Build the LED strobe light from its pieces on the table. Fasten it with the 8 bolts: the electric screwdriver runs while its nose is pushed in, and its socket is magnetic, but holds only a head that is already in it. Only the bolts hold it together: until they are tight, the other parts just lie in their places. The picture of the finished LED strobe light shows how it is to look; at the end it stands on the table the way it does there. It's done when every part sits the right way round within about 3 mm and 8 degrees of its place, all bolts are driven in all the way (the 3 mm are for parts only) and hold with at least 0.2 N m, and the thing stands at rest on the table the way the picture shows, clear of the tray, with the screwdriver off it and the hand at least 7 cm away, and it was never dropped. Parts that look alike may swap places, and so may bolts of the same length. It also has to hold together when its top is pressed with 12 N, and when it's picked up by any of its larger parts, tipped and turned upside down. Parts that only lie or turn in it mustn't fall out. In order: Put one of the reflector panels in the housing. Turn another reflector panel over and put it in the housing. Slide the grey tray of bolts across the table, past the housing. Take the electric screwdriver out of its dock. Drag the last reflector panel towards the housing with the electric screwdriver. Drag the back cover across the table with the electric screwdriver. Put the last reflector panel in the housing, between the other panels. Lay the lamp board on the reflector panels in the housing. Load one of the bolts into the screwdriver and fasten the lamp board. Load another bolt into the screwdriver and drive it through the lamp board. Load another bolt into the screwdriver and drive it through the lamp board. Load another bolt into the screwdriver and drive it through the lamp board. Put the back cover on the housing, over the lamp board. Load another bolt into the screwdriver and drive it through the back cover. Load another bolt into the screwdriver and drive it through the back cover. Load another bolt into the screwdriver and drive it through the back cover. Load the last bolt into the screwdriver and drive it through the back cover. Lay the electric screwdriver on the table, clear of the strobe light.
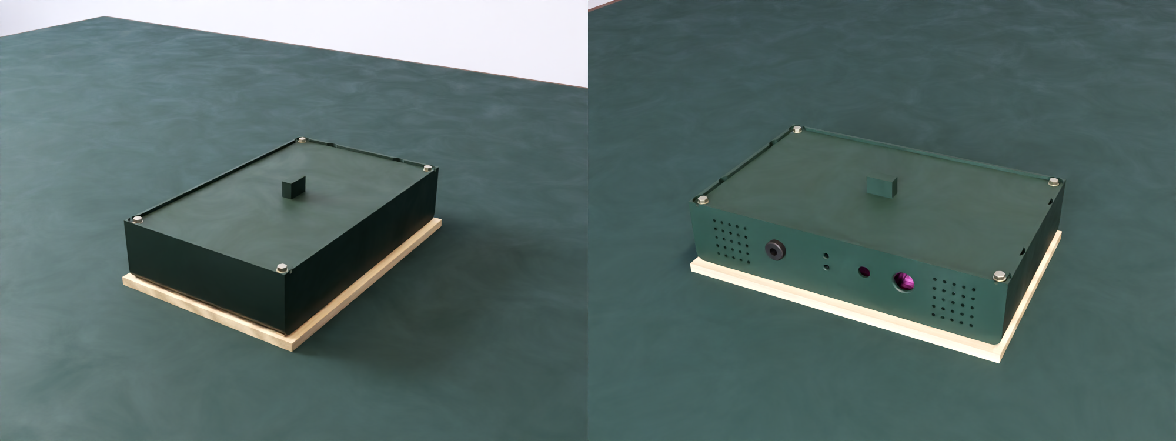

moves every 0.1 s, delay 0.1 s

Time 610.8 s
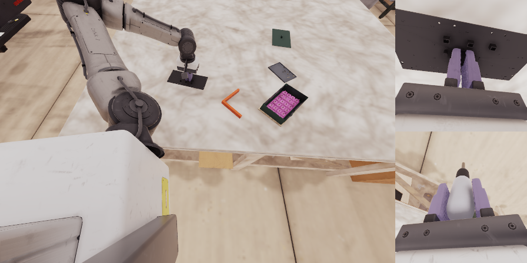C566 R595564167513598482418500442034e542536111 L490628386500600499404500527007e419547368

L548501483500489500500
L549502483500488500500
L548501483500488500500
L547501483500489500500
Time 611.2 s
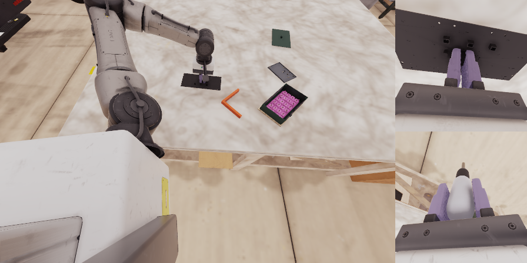C566 R595564167513598482418500442034e542536111 L509627379500600499401500511007e433554376

L547501484500489499500
L548501484500489499500
L549502485500489500500
L549502485500489500500
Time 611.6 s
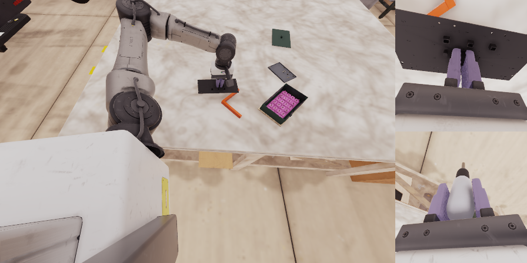C566 R595564167513598482418500442034e542536111 L529627372500600499400500494007e451564381

L548502484500489500500
L547502484500489500500
L548501483501489500500e548519494
L548500483501489499500
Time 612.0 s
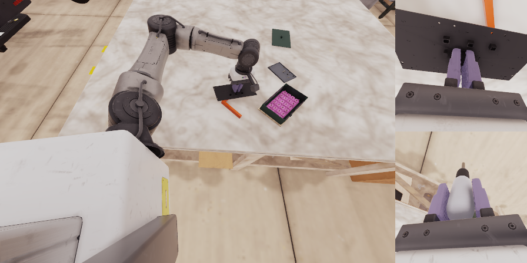C566 R595564167513598482418500442034e542536111 L550628366499600499403499478007e471576381

L549500484500488499500
L549501485500488500500
L549501485500489500500
L550501485500489499500e548508480
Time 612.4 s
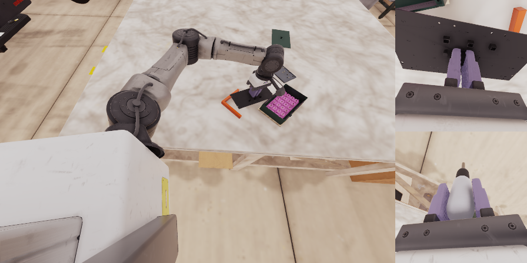C566 R595564167513598482418500442034e542537111 L571629359499600499408499461007e492583376

L550502485501489499500
L549501484501489500500
L548501484500489500500
L547501484500489499500
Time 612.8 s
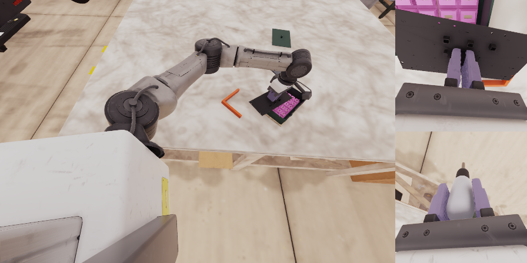C565 R595563167513598482418500442034e542536112 L595628351499600499417499444007e517586362

L539501487500491499500
L530501491501493500500
L518501495501496500500
L509500498500498499500
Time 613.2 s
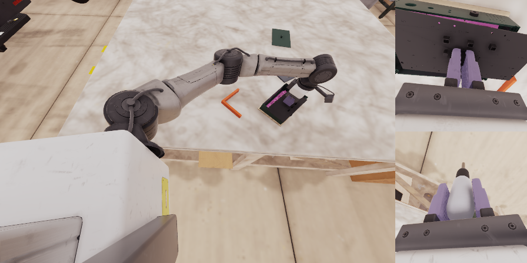C566 R595564167513598482418500442034e542536112 L610629346499600499425499434007e530586351

hold
hold
hold
hold
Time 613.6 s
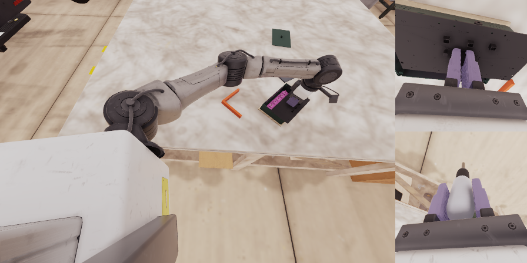C566 R595564167513598482418500442034e542536112 L611629345500600499425499434007e530586351

hold
hold
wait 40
L500500504499500501500
L500500511498500503500
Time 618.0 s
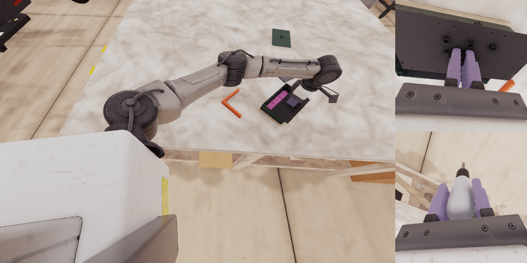C566 R595564167513598482418500442034e542536112 L611629346499600499425498434007e530586351

L500501519496499504500
L500503526494499506500
L499509521495500505500
L500514509
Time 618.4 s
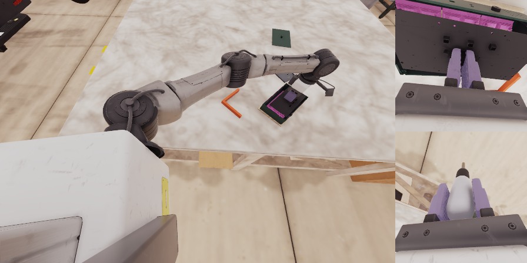C565 R595564167513598482418500442034e542536111 L611631355492599491426488434007e534585347

L500514502
L502508501
L503503502501500499500
L503501502502500498500
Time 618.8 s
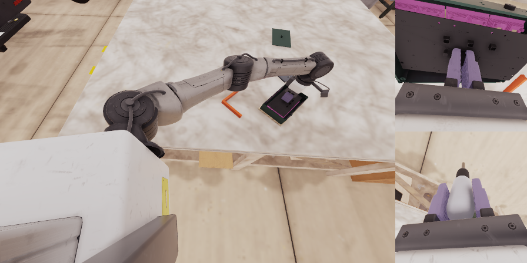C566 R595564167513598482418500442034e542536112 L611635356492599491426488434007e535586346

L501502501502500498500
L500503500502499497500e495499506
L500503499502499497500
L500503499503500497500
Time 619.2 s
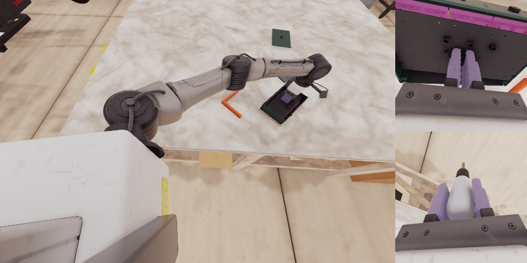C566 R595564167513598482418500442034e542537111 L612637356495600494426493433007e534587347

L500505499503500497500
L500504500503500497500
L501504500
L501504500
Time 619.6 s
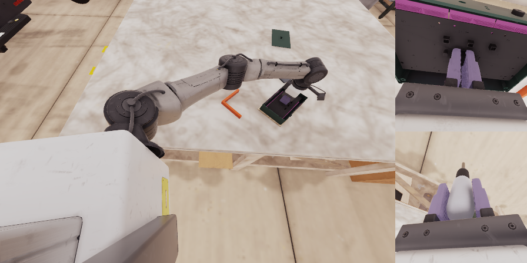C566 R595565167513598482418500442034e542537111 L611639356500600499426499433007e531589350

L500503500500500499500
L500503500
L499502499
hold
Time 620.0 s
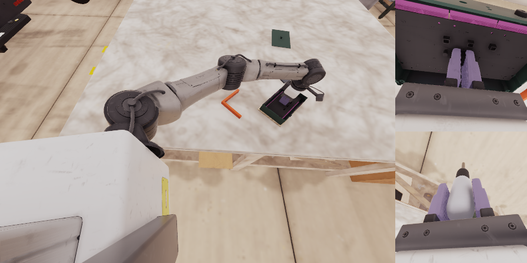C565 R595565167513598482418500442034e542537111 L611640356500600499426500433007e530589350

L499501499
L499501499
L500501499
hold
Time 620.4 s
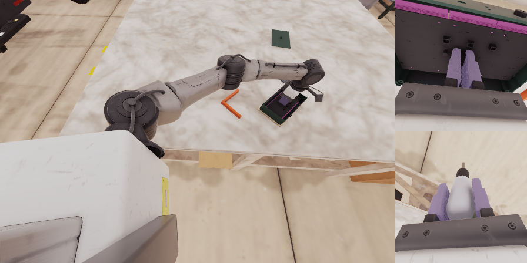C565 R595565167513598482418500442034e542537111 L611640356501600499426500433007e530590351

L501500500
L502500501
hold
hold
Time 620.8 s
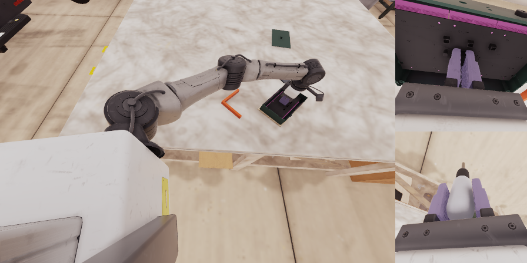C566 R595565167513598482418500442034e542537111 L612640356500600499426500433007e530589350

L500500500
L499500499
hold
hold
hold
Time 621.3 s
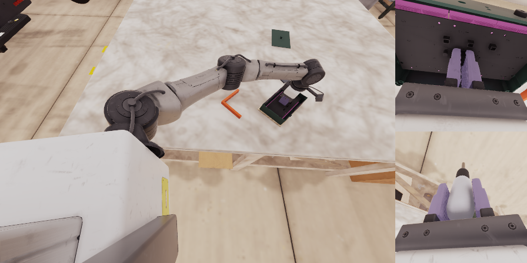C566 R595565167513598482418500442034e542537111 L611640356501600499426500433007e530590350

L500500500
hold
hold
hold
hold
hold
hold
hold
hold
hold
hold
hold
hold
hold
hold
hold
hold
hold
hold
hold
hold
hold
hold
hold
hold
hold
hold
hold
hold
hold
hold
hold
hold
L501500500
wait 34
L501500500
hold
L501501501
L502500500
hold
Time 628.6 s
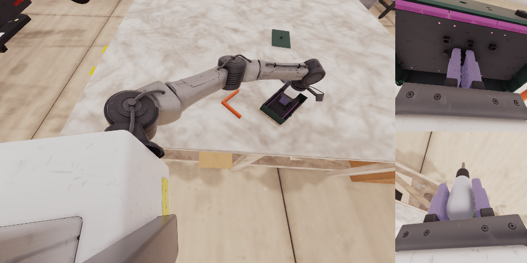C566 R595565167513598482418500442034e542537111 L612640356500600499426500433007e531589350

hold
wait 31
L501500501500500500508
hold
hold
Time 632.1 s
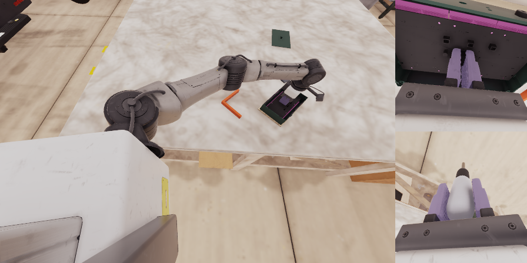C566 R595565167513598482418500442034e542537111 L612640356500600499426499433007e531589350

hold
hold
hold
L500501499
hold
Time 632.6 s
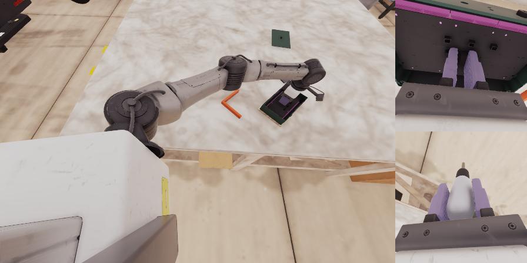C566 R595565167513598482418500442034e542537111 L612640356500600499426499433015e531589349

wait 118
L500497500
L500494500
L500490500
L500486501
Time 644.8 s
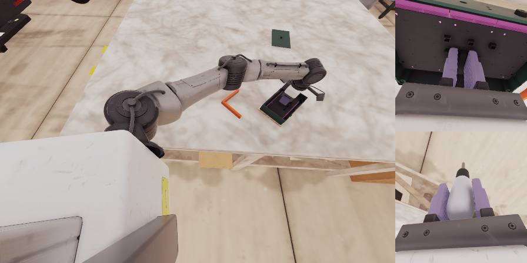C566 R595565167513598482418500442034e542537111 L612639356500600499426499433015e531589350

L501481500
L501477499
L501477499
L500480500
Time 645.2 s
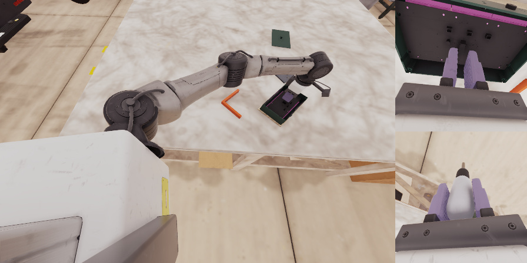C566 R595565167513598482418500442034e542537111 L612632356500600499426500433015e531586351

L500487500
L500494500
hold
hold
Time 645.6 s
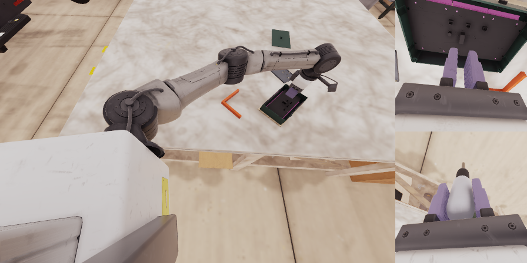C566 R595565167513598482418500442034e542537111 L612626356500600499426500433015e531584352

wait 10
L501499500
hold
hold
hold
hold
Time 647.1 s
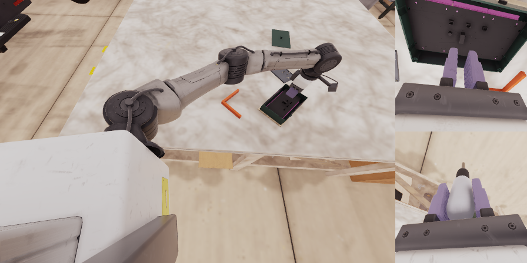C566 R595565167513598482418500442034e542537111 L612626356500600499426499433015e531583351

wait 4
R500497500 L500498500
R500492500 L500493500e499491502
R500484500e500487500 L500485500e500482502
R501477500e500478500 L501478500e500476500
R501473500e500472500 L501474500e500473500
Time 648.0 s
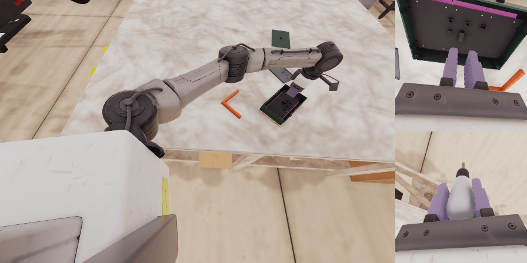C566 R595563167513598482418500442034e542536112 L612624356500600499426499433015e531582352

R500470500e500469500 L500471500e500471500
R500467500e501467499 L500468500e500468500
R500467500e502467499 L500468500e500468499
R500470500e503469498 L500471500e500470498
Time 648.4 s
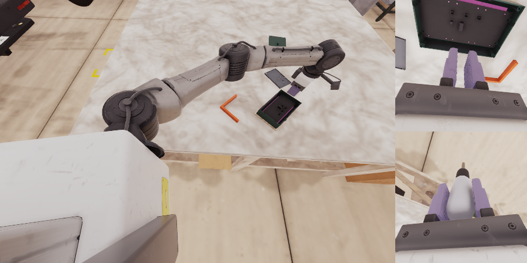C566 R595561167513598482418500442034e542534112 L612622356500600499426499433015e531579352

R500475500e503473497 L500475500e500474498
R500480500e504478497 L500481500e500480497
R500487500e504486497 L500489499
Le500495498
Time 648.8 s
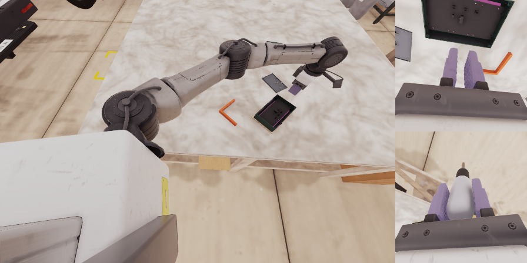C566 R595560167513598482418500442034e541533112 L612621356500600499426499433015e531579352

hold
hold
hold
hold
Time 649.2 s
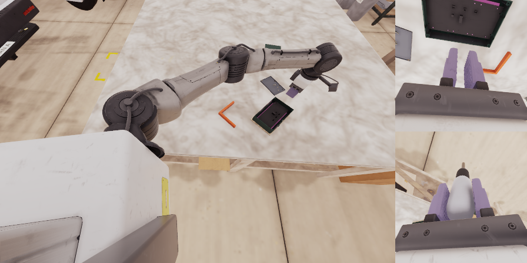C566 R595564167513598482418500442034e542536111 L612625356500600499426499433015e531582352

hold
L500499500
hold
hold
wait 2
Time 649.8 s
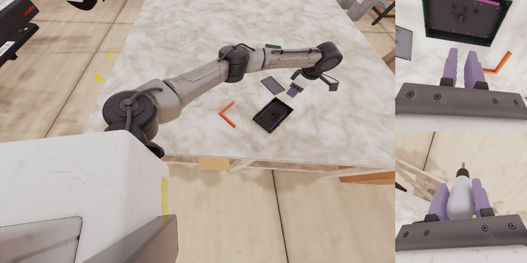C566 R595564167513598482418500442034e542536111 L612625356500600499426499433015e531582352

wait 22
B500502499
B501506498
B503513496
B504520494
B505527492
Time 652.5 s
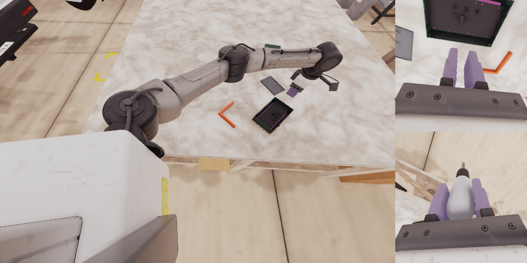C566 R595564167513598482418500442034e542536112 L612625356500600499426499433015e531582352

B506533490
B507539487
B507545485
B507551484
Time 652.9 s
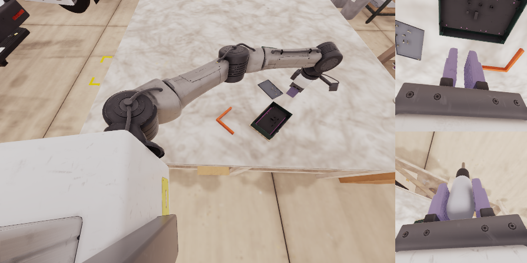C566 R595564167513598482418500442034e542536112 L612625356500600499426499433015e531582352

B508556483
B508560482
B507564480
B506567479
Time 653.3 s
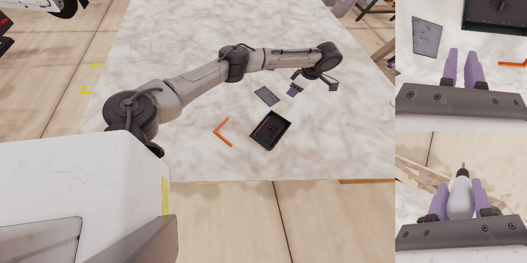C566 R595564167513598482418500442034e542536112 L612625356500600499426499433015e531582352

B506569478
B505571478
B504573478
B503573478
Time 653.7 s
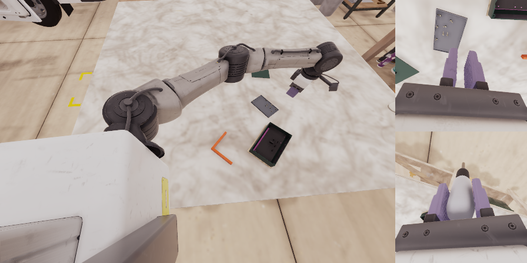C566 R595564167513598482418500442034e542536111 L612625356500600499426499433015e531582352

B501573478
B499572478
B499570478
B498568479
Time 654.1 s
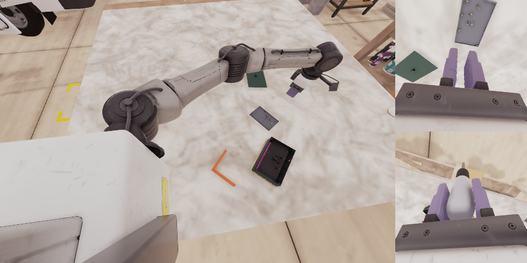C565 R595564167513598482418500442034e542536111 L612625356500600499426499433015e531582352

B497565480
B496561481
B495556482
B495551484
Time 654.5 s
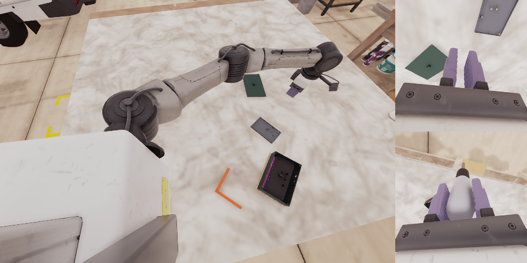C565 R595564168513598482418500442034e542536111 L612624356500600499426499433015e531582352

B496546486
B496540488
B495534489
B496528491
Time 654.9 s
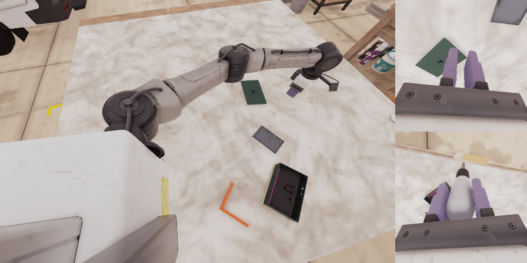C565 R595564168513598482418500442034e541536112 L612624356500600499426500433015e530582353

B497521493
B498514496
B499507498
hold
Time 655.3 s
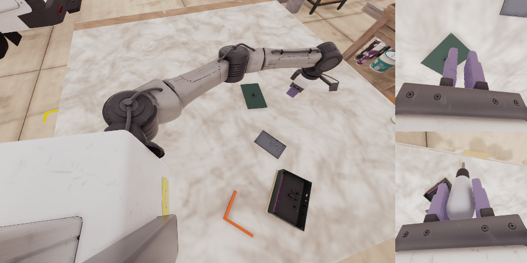C565 R595564168513598482418500442034e542536111 L612624356500600499426500433015e531582352

hold
hold
hold
hold
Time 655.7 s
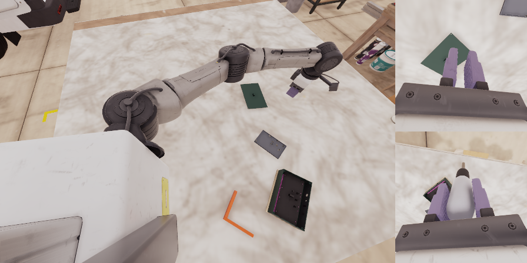C566 R595564167513598482418500442034e542536112 L612625356500600499426499433015e531582352

hold
hold
hold
hold
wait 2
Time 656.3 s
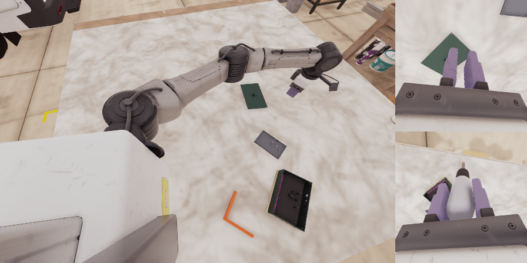C566 R595564167513598482418500442034e542536111 L612625356500600499426499433015e531582352

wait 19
R500499501 L500500500500501500508
R498501505 L500500499500504500500
R495504512 L500501497500509500529
R491508524 L499503494499517500500
R488511534 L498504492499524500540
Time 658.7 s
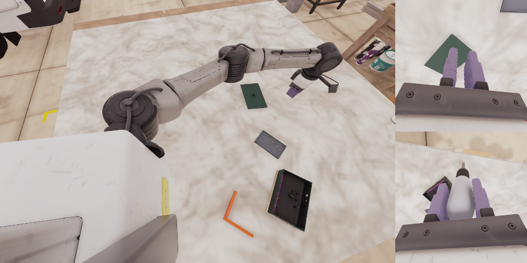C566 R593565171513598482418500442034e543536112 L612625355500600499420499441018e531582352

R486513541 L498504490499529499540
R485514544e516494526 L498504490498532499540
R484515545 L498505489498533500540
R484515545 L497505489499533500540
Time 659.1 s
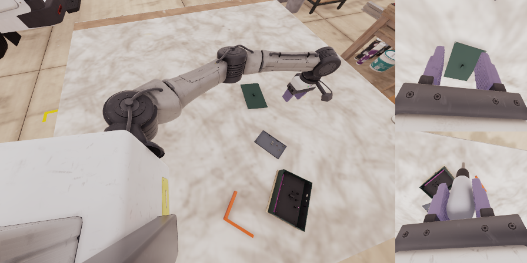C566 R586572191513597482418500442034e551534124 L611627351500600496401499487059e529584353

R485515544 L497504489498533500535e499499501
R484515544 L497504490498533500500
R483515544e515496537 L498503490499533500500
R483516545 L497504489499533501500
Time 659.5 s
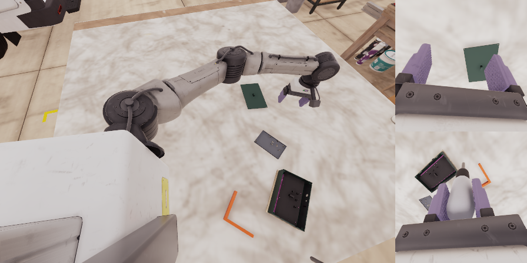C565 R579579210513597482418500442034e558533139 L609629346498600495407500536094e529584353

R484516545 L497504490498532501500
R484516545 L497504490498533501500
R484515546e510501545 L498504490499533501500
R484515546500501500500 L498504490499533501500
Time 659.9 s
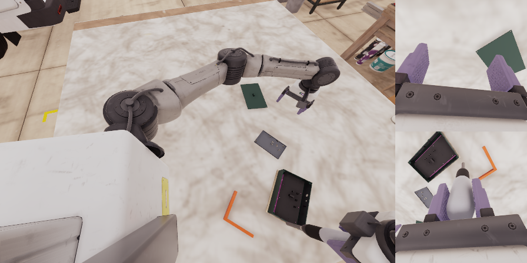C566 R573586227513597482418500442034e563534153 L608630342495600494430500571094e530585352

R485515545 L498504490499532501500
R485516545 L498504490500532501500
R485516545e501506547 L498504490500533501500e503498498
R486515545 L497504490500533502500
